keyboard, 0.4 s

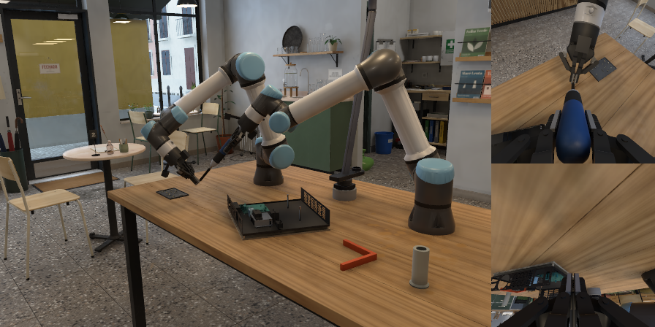R -230 454 1723, 64 76 -12, 19 0 98, 2. L -78 314 1696, -65 75 12, 2 -14 99, 32. Camera 567, -1 22 97, 100 3 0

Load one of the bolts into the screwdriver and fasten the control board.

R> x2 L> a1 r1 w1 x32
